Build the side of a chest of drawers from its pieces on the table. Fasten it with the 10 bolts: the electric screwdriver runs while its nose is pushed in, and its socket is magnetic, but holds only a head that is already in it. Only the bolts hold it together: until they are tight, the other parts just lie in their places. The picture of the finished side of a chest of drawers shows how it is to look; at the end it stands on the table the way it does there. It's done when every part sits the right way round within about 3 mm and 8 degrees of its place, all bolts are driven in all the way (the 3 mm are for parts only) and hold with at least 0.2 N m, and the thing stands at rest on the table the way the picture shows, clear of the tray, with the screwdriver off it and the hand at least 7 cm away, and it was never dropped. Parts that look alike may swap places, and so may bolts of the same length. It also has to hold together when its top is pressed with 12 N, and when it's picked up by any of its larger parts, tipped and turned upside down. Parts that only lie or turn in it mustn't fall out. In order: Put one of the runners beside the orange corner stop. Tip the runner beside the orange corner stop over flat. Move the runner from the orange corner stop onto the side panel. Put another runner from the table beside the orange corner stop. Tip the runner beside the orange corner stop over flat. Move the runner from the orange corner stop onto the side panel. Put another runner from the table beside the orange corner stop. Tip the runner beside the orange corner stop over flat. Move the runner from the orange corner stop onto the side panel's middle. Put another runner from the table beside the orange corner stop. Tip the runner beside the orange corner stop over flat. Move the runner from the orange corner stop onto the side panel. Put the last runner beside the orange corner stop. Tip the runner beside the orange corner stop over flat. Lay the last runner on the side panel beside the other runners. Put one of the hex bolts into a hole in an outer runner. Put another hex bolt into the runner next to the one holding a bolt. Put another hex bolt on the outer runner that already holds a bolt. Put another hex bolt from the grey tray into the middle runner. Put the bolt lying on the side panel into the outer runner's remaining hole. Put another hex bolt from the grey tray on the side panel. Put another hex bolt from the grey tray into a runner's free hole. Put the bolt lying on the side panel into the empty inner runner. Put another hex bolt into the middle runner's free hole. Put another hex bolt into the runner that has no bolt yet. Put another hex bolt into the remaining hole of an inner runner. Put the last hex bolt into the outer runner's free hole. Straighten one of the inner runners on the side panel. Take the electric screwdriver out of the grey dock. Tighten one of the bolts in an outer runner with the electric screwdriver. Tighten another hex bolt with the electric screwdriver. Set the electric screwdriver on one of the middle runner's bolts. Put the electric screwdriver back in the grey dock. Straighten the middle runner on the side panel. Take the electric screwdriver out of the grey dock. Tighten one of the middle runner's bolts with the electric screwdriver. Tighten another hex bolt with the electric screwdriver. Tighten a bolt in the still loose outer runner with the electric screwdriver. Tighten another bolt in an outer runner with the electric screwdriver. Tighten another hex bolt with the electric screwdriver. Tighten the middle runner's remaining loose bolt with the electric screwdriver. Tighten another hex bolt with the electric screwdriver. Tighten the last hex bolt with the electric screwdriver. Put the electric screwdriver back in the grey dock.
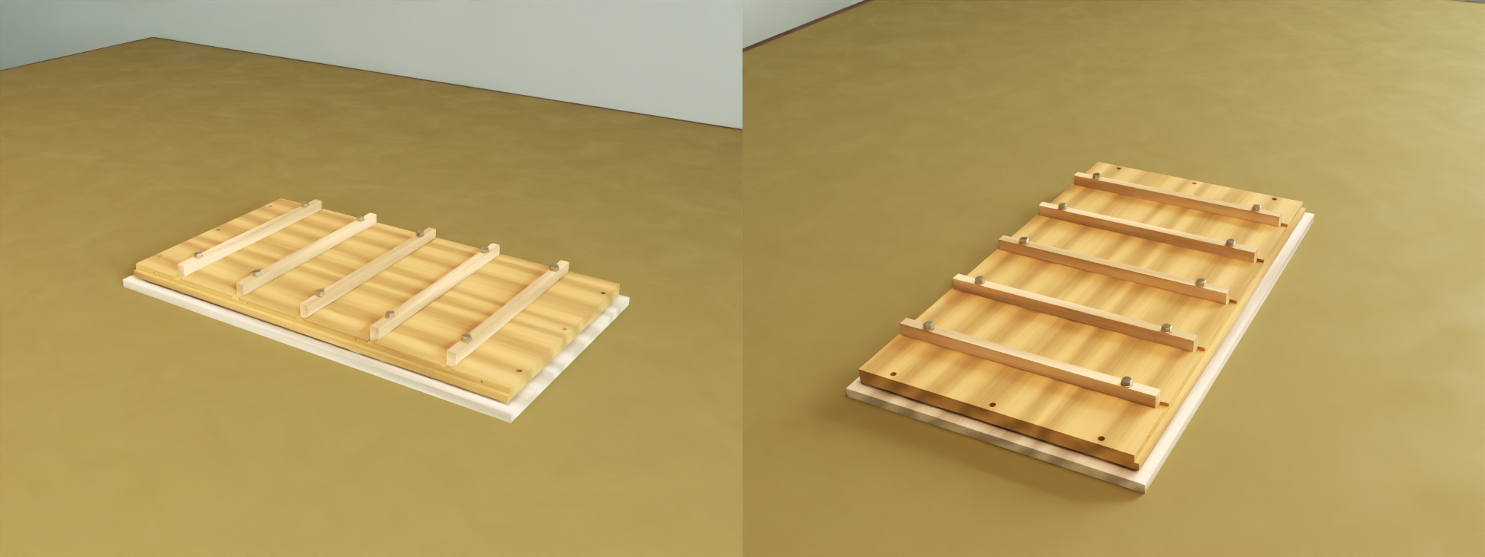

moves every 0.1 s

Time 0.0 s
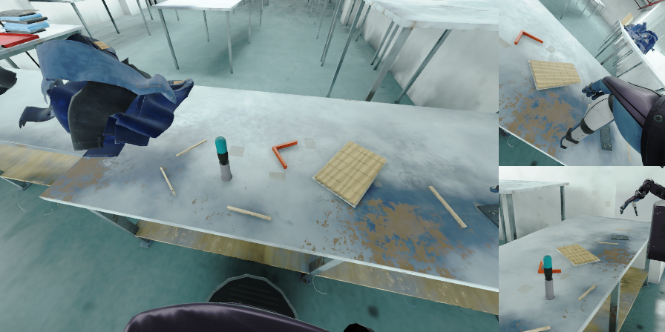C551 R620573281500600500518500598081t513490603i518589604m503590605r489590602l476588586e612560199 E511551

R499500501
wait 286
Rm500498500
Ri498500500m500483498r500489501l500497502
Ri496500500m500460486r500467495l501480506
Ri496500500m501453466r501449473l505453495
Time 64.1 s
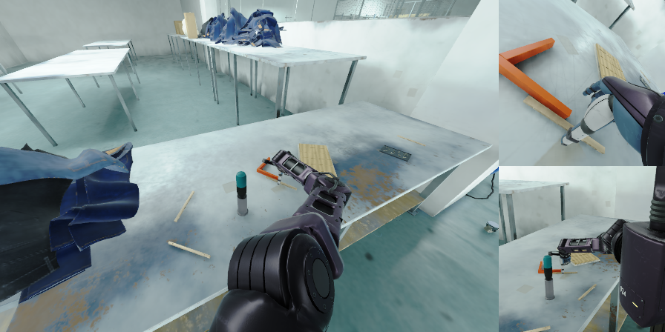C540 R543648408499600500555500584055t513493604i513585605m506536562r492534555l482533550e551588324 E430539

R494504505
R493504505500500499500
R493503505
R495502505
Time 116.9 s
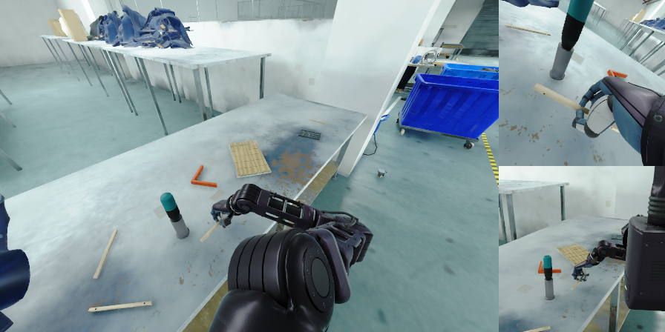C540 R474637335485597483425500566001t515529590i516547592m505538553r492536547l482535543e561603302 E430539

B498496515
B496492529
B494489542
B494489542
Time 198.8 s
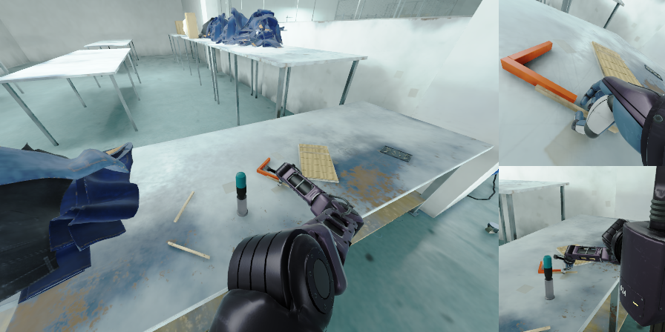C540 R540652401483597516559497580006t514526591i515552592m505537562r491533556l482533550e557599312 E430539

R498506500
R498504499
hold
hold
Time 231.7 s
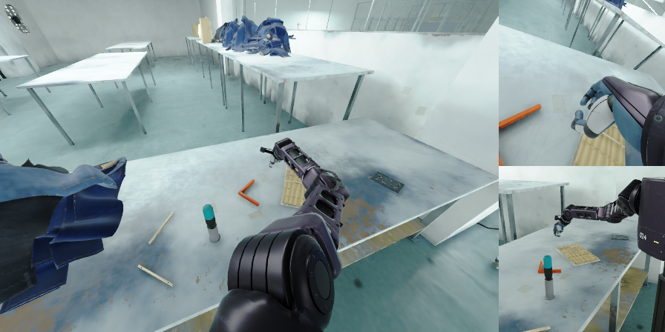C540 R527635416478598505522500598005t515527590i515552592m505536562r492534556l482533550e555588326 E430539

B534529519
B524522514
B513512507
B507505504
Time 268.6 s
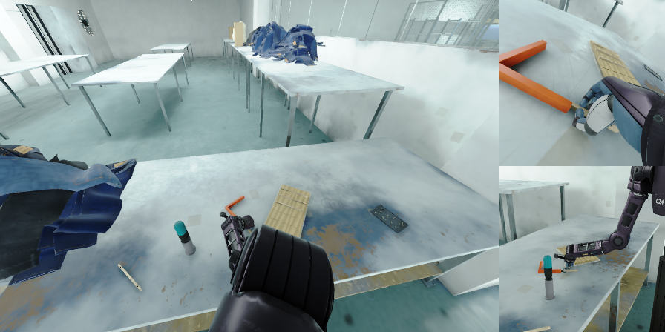C540 R495699371489597519579497561000t515531591i515547592m506536563r492534555l482532550e501633287 E430539

Rt500500499i500499499m500500499
Rt501502497i501497497m500500498r500500498l501501498
Rm500500497
Rt501504498i501496498r500500497l501500498
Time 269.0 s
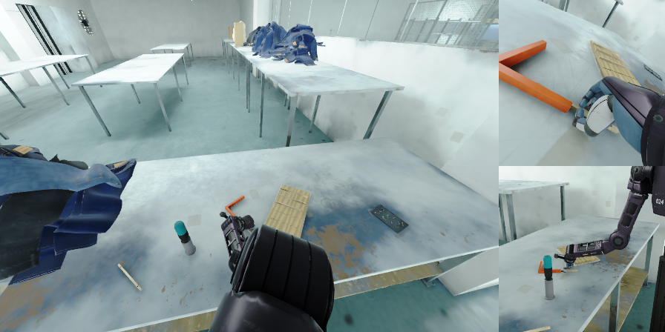C540 R495699371489597519579497561000t515530590i516546591m506536561r492534554l482533549e501633287 E430539

Rt500504499m500500497l500500498
Rr500500498l500500498
Rm500500497r500500498l500500498
Rr500500498l500500498
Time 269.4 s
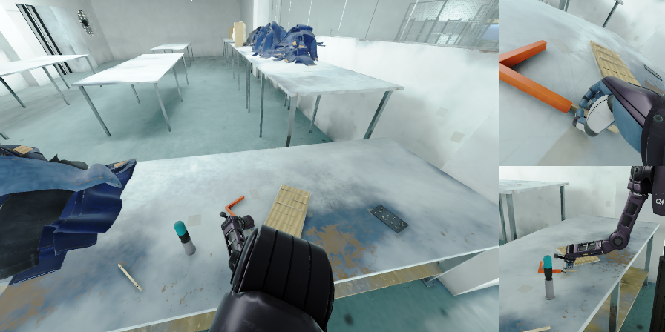C540 R495699371489597519579497561000t515531590i516546592m506537557r492534551l482533546e501633287 E430539

Rm500500498r500501498
Rm500501498l500501499
hold
Rr500501499
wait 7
R500497500
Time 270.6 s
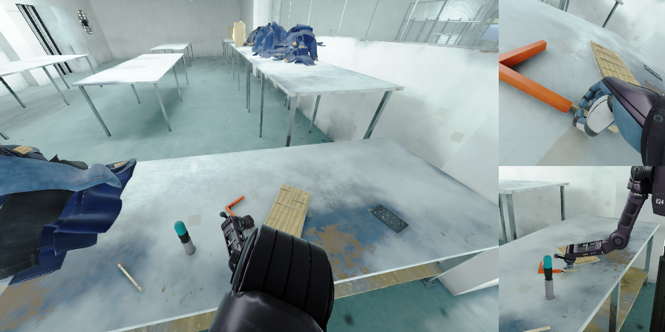C540 R495699371489597519579497561000t515531590i516546592m506538555r492535549l482534545e501633287 E430539

R500493500
R500488500
R500483500
R500477500
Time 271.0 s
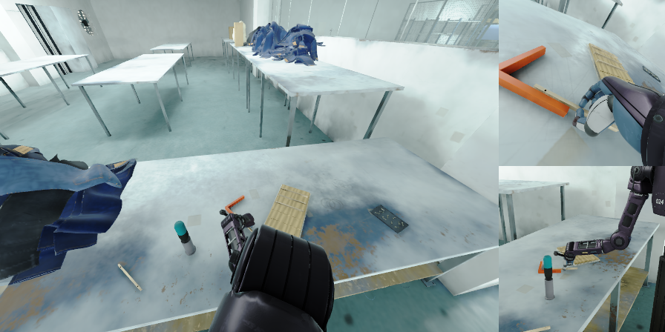C540 R495694371489597519579497561000t515531590i516546592m506538555r492535549l482534545e502633285 E430539

R499472500
R499473501
R499478501
R499487500
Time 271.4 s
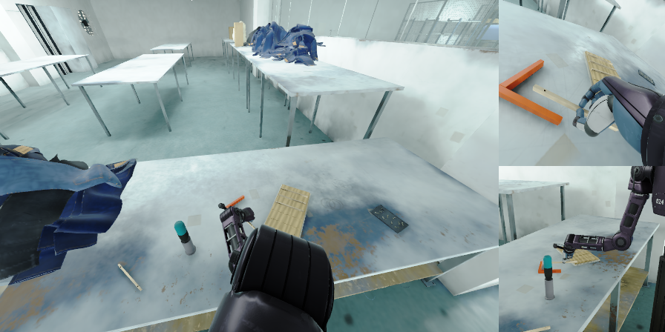C540 R495684372488597519579497561000t515531590i516546592m506538555r492535549l482534545e502633284 E430539

R499494499
hold
hold
hold
Rt501504498
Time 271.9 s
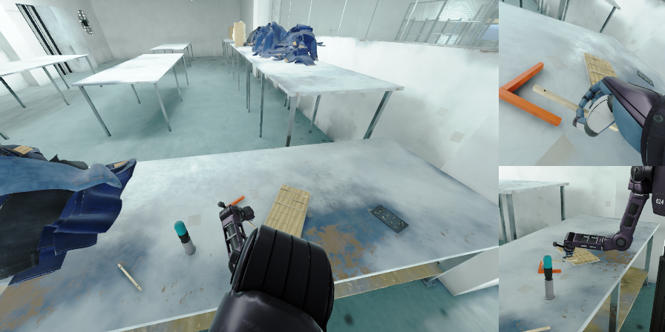C540 R495682372488597519579497561000t515531590i516546592m506538555r492535549l482534545e502633283 E430539

hold
hold
hold
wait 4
R504500500
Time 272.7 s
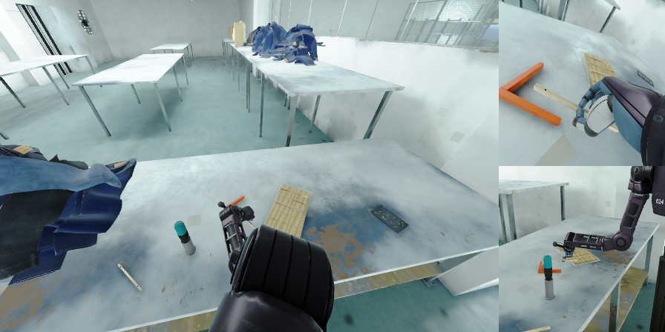C540 R495682372488597519579497561000t515531590i516546592m506538555r492535549l482534545e502633283 E430539

R513500502500498500500
R523501504499496501500
R530500505498495501500
R536499506497494501500
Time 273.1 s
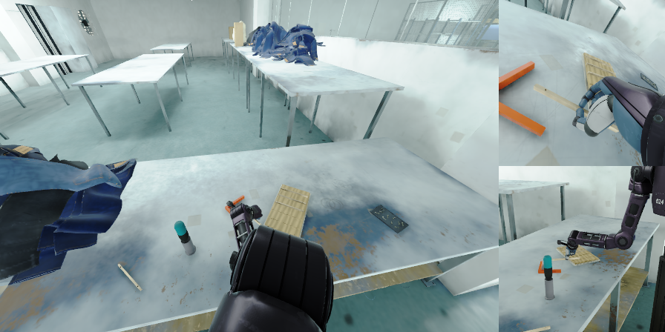C540 R505683374487598516575499566000t515531590i516546592m506538555r492535549l482534545e508634284 E430539

R541499505497492502500
R545500506497491502500e542495506
R547500506497491502500
R547500507497492501500
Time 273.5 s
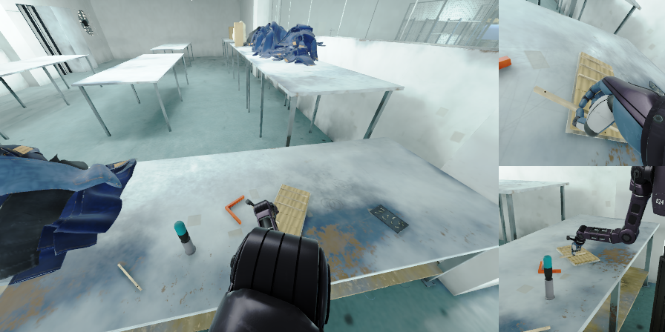C540 R523683376482598510567505574000t515531590i516546592m506538555r492535549l482534545e524632286 E430539

R546501508497492501500
R543501508498492502500
R539502506498492502500
R533504504498494501500
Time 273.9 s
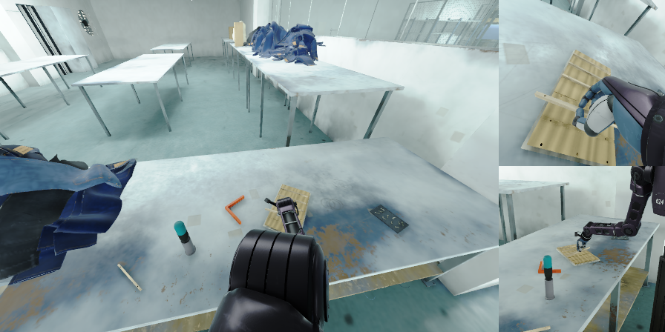C540 R541684379479598504557509581000t515531590i516545591m506538555r492535549l482534545e537626291 E430539

R525506503498496500500
R517507502499497500500
R508508500
R503506499
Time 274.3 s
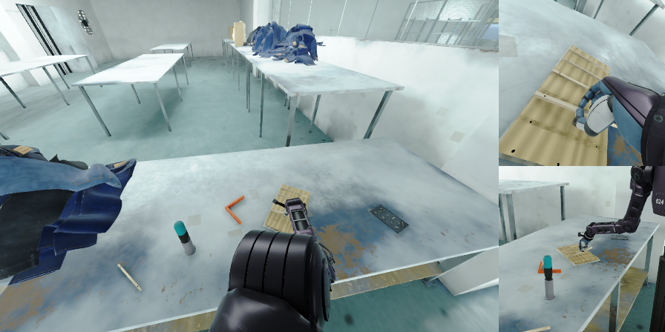C540 R547687380479598502554511583000t515531590i516545591m506538555r492535549l482534545e542623294 E430539

hold
hold
hold
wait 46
Rt501503499
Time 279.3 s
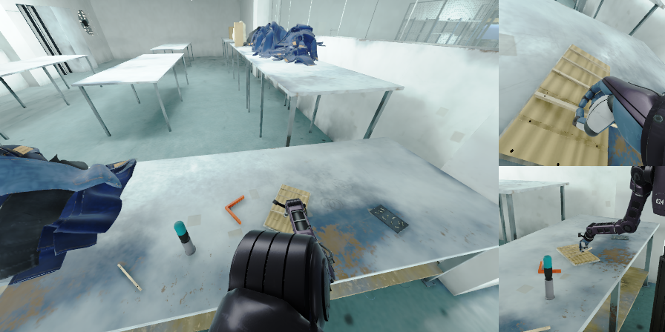C540 R547688380479598502554510583000t515531590i516545591m506538555r492535549l482534545e542623294 E430539

hold
hold
hold
R499496499t500504498
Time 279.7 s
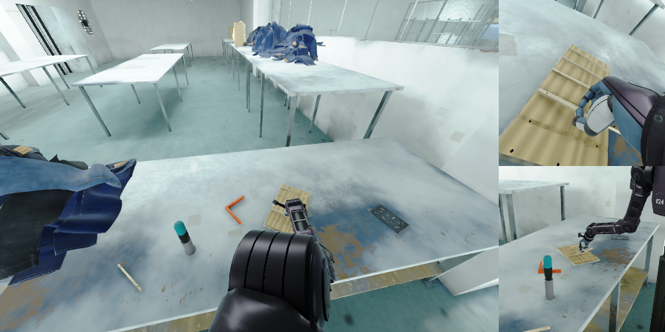C540 R547688380479598502554510583000t516531591i516545591m506538555r492535549l482534545e542623294 E430539

R499492499
R499488499
R499486499
R499486499
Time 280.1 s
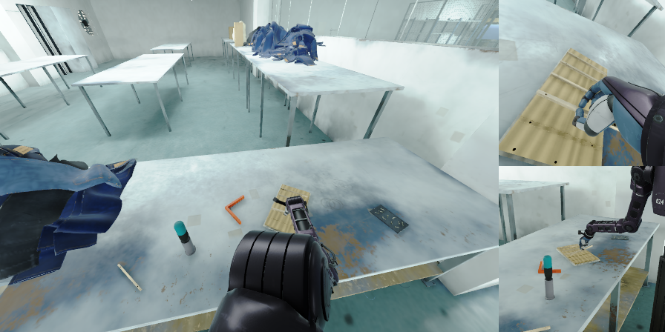C540 R548683380479598502555510583000t515531591i516545591m506538555r492535549l482534545e543623293 E430539

R498489499
R498494499
hold
hold
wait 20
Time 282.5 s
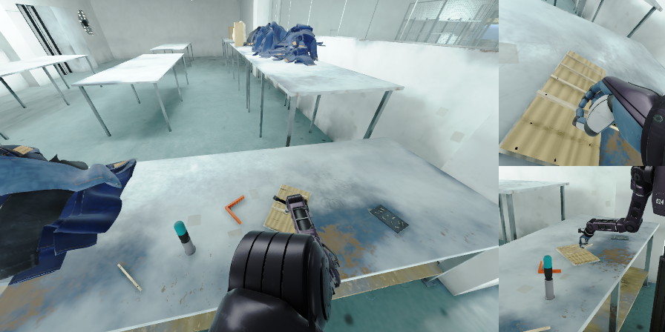C540 R547681380479598502554510583000t515531591i516545591m506538555r492535549l482534545e544623292 E430539

R499499500e506495503
Re518487505
Re526480508
Re528476511
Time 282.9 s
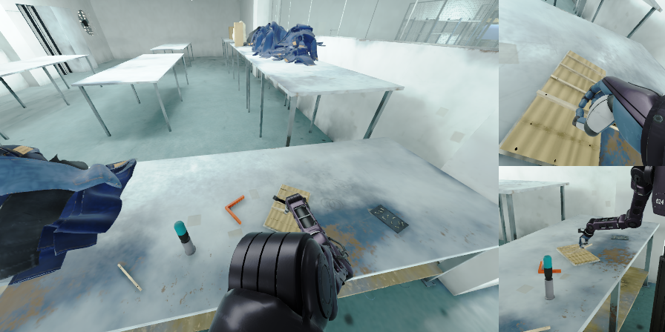C540 R547681380479598502555510583000t515531591i516545591m506538555r492535549l482534545e550618294 E430539

Re526473514
Re522472516
Re518471518
Re512479515
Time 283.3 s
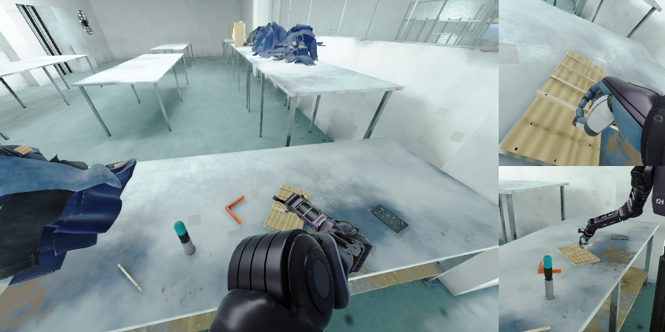C540 R547681380479598502555510583000t515531591i516545591m506538555r492535549l482534545e559607299 E430539

hold
R499499499
hold
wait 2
R498499498500499500500
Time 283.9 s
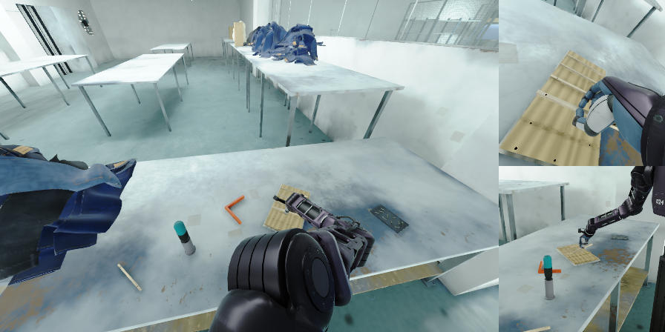C540 R547681380479598502554510583000t515531591i516545591m506538555r492535549l482534545e561604301 E430539

R495499492501499500500
R491500484502499500500
R488501476502498499500
R485501470503497499500
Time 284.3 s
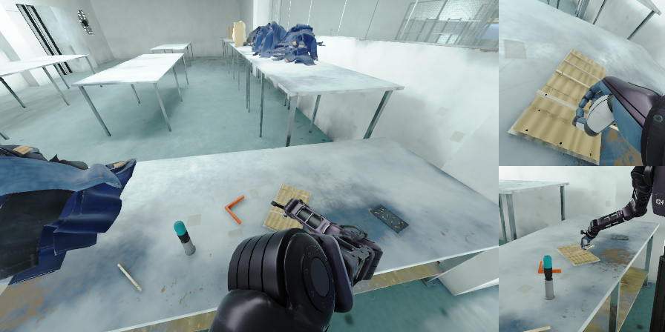C540 R544681373480598504552508585000t515531591i516545591m506538555r492535549l482534545e563606295 E430539

R483502465503497500500
R483504462503497500500
R483506462503497499500e500509466
R483508466504497499500
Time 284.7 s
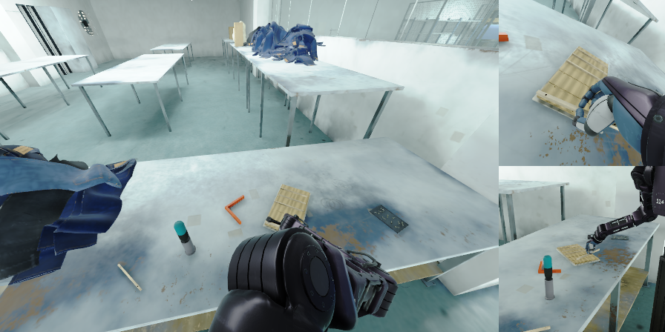C540 R538683359480598507549504587000t515531591i516545591m506538555r492535549l482534545e564611281 E430539

R485511473503497500500
R488513480502498500500
R492513488
R495512493500499500500
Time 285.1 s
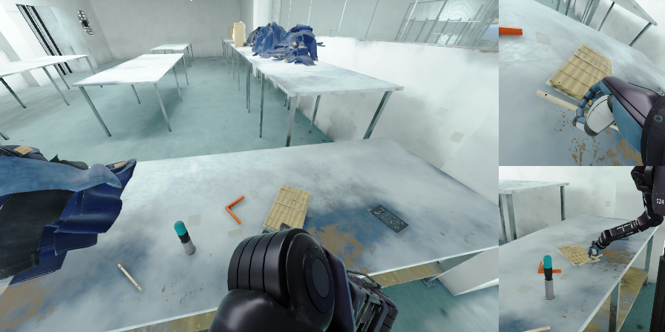C540 R534688351480598510547501588000t515531591i516545591m506538555r492535549l482534545e561615272 E430539

R497510497i500497499
R499509499
hold
Ri501496498
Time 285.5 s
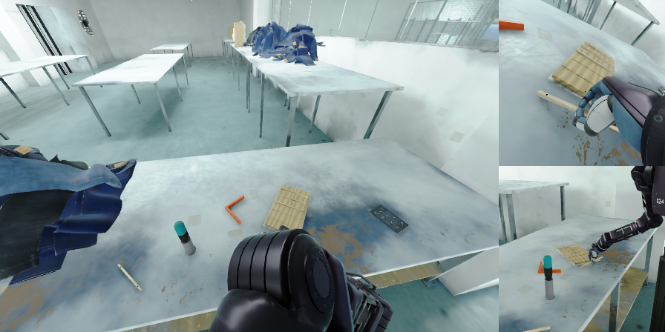C540 R533692350480598509546501589000t515531591i516545592m506538555r492535549l482534545e559617272 E430539

hold
hold
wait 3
R499500499
hold
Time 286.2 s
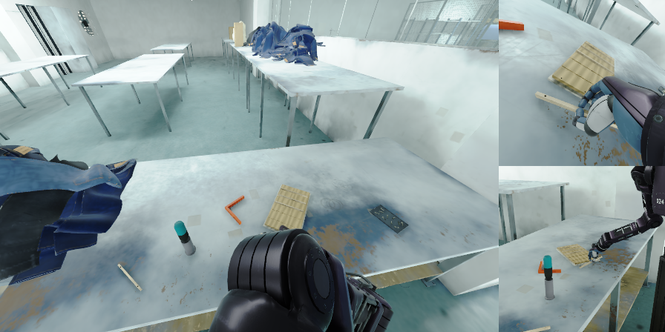C540 R533692350480598509546501589000t515531591i516545592m506538555r492535549l482534545e559617272 E430539

R499504499501500500500
R499509499
R500510499
R500509499
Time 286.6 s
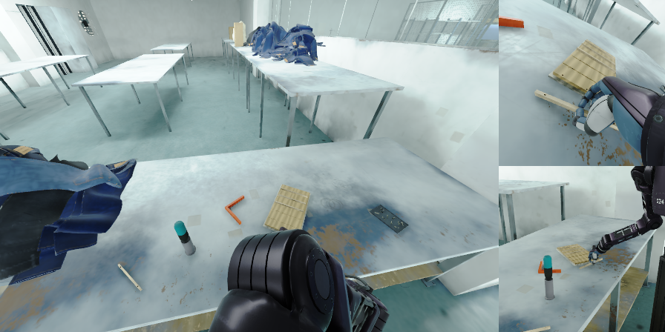C540 R533694350480597510546500589000t515531591i516545592m506538555r492535549l482534545e557618271 E430539

R500508499
R499506500
R499505500
R499503500
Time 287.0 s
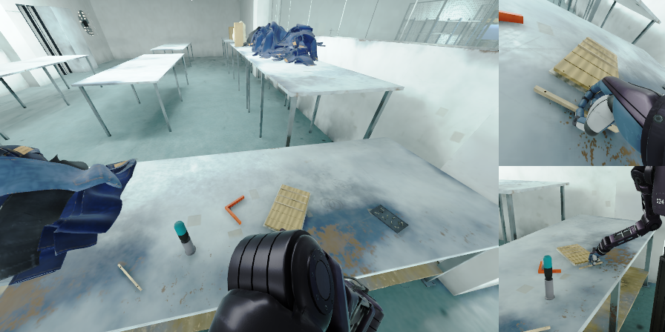C540 R533698350480597510546500589000t515531590i516545592m506538555r492535549l482534545e556620272 E430539

R499502499
hold
hold
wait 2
Ri500497498
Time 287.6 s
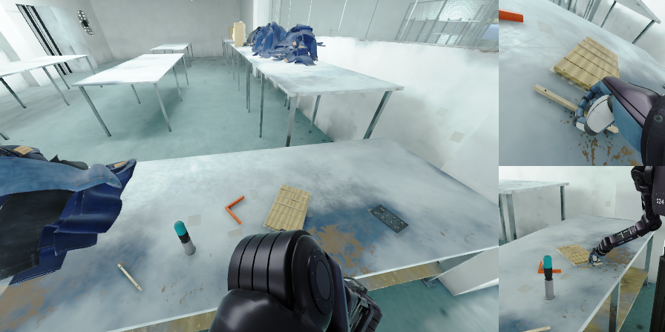C540 R533698350480597510546500589000t515531590i516545592m506538555r492535549l482534545e555620272 E430539

Rt500501499i500499499
Rt500499500i500501500
Rt500497500i500503500
Rt500495500i500505500
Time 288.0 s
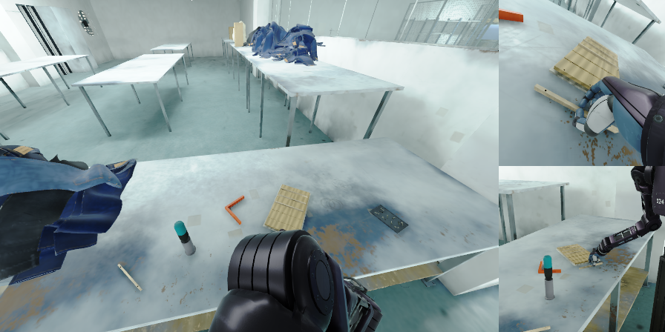C540 R533698350480597510546500589000t515529590i516547592m506538555r492535549l482534545e555620272 E430539

Ri499507500m500499503r500500502l500500501
Rm500500505r500500503l500498502
Rm500500505r500500503l500498503
Rm500500504r499500503
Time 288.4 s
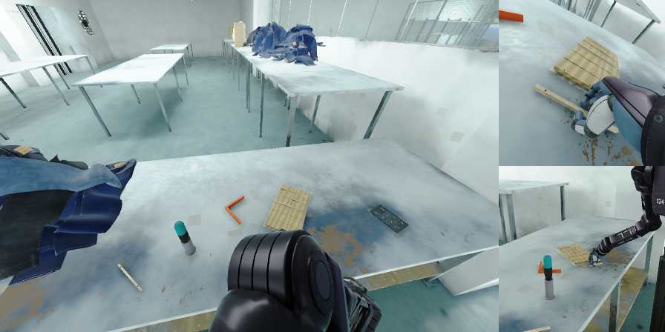C540 R533698350480597510546500589006t515526590i515553592m506537560r492535552l482532547e555620272 E430539

hold
R499499500m499500502r500500502l501500501
R499496499l501500501
R499492499m500500501l500500501
R499490499r500499501e508495501
